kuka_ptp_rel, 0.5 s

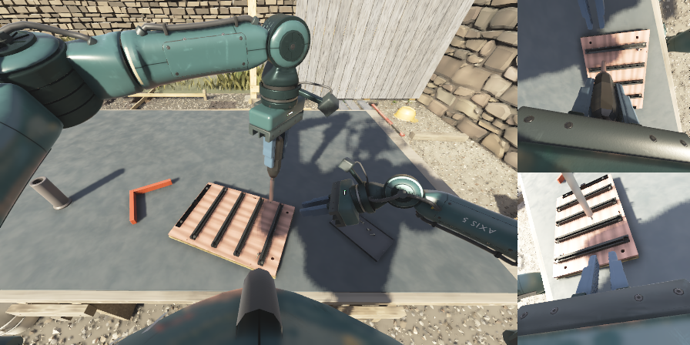R joints 39 62 -56 118 -85 42 -29, 417 -123 96, 23 77 -60, 92 -37 -12, 16. L joints 105 8 -90 82 106 -94 -54, 442 -34 248, -1 0 -100, -77 64 1, 30. Torso joints 335. Base. Head 0 43. Camera 112 0 508, 73 0 -68, 0 -100 0

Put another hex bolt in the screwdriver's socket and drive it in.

R: PTP_REL {A1 12.03, A2 0.37, A3 -4.35, A4 -4.94, A5 -12.96, A6 28.55, A7 21.78}
L: PTP_REL {A1 -5.34, A2 -7.84, A3 -3.50, A4 -12.36, A5 -4.01, A6 3.94, A7 -5.29}
L: GRIP(0.0)
SET_torso({t1 2.3})
